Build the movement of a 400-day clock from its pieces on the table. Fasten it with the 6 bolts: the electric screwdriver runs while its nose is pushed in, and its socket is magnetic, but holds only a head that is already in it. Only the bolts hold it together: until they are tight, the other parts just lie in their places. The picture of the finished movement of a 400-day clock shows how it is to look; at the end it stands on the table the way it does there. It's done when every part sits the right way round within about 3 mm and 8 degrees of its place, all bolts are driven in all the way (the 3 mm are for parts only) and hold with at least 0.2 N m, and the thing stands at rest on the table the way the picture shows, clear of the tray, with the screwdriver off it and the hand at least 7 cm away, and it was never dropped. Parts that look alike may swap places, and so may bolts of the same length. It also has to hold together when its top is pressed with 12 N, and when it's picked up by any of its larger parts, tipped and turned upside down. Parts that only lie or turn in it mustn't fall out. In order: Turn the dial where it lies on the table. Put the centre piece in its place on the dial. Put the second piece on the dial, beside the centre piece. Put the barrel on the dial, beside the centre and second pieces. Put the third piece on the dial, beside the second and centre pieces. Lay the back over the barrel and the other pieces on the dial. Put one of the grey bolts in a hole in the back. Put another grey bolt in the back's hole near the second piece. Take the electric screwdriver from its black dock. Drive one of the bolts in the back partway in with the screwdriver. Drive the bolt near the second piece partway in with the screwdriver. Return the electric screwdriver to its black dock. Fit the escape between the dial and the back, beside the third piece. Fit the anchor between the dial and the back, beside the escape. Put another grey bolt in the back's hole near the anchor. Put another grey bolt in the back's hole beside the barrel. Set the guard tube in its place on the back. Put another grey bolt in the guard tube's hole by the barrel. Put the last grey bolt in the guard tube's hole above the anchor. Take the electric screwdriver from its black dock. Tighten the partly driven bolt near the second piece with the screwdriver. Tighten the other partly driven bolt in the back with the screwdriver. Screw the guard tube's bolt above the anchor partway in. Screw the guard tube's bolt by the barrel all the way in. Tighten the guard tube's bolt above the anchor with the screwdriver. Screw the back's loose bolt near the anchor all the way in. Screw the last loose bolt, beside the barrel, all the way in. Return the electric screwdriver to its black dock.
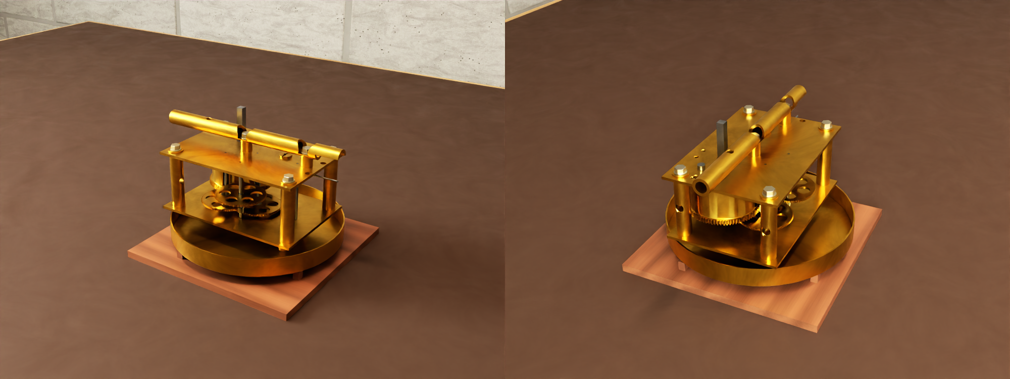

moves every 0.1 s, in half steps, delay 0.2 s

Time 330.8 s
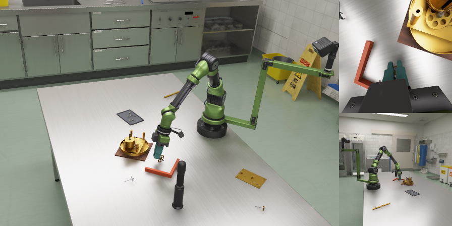C529 R501761602481597485473510596011e556650642

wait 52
R500498500
R501488501
R503476503
R504468504
R503464506
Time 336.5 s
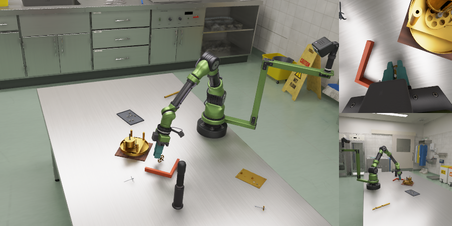C529 R501760602481597485473510596011e557649642

R503466503504508493500
R501472501509516483500
R496486499516526473500
R492498497523532466500
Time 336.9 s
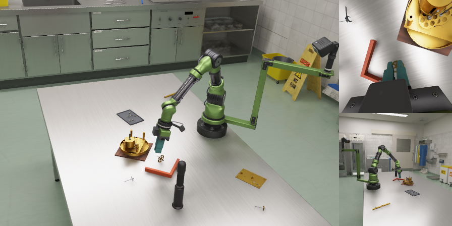C529 R502752603484598487477509597011e560647645

R490504496527536465500
R489506494528536466500
R489506494530536468500
R490504496531536469500
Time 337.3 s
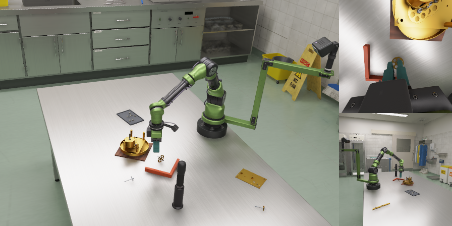C529 R500752602507600506502494600011e554654637

R492502494534536472500
R493502493535534473500
R497508497533530476500
R501516501527524482500
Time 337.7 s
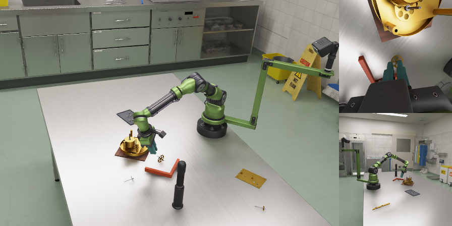C529 R498752601533591524524467591011e542670627

R508522506514514489500
R514524509504504496500
R508516506
hold
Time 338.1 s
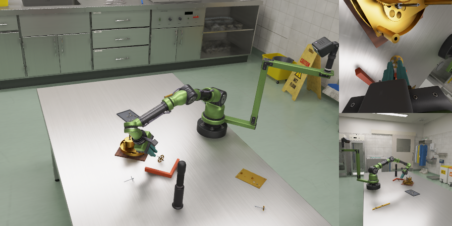C529 R498756602547582532532450581011e533685624

hold
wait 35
R504506504
R510514507
R514520509
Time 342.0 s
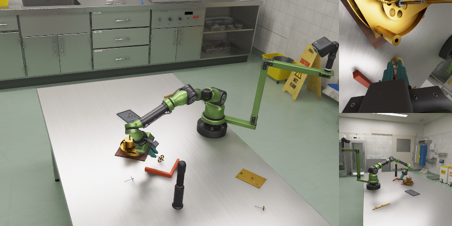C529 R499758602547582533531450581011e533684623

R514524509
R511522509
R510518507
R507510504
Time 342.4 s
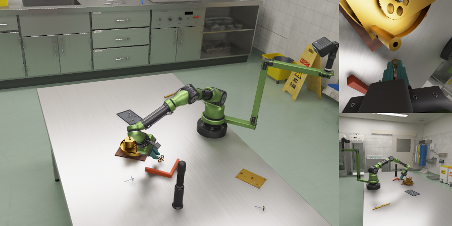C529 R502762604547582533531450581011e535683623

R503504503
hold
hold
hold
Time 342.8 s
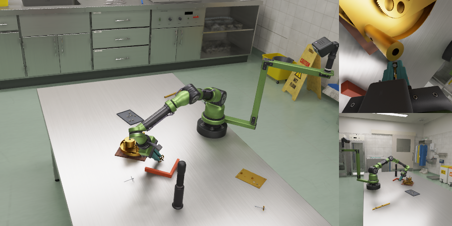C529 R503764605547582532531450581011e536683622

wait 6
R500498500
hold
R500498500
hold
hold
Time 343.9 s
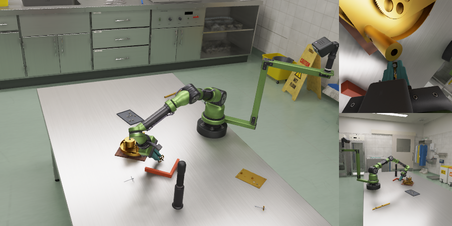C529 R503764605547582533531450581011e536683622

hold
hold
hold
R499500499
hold
R499500499
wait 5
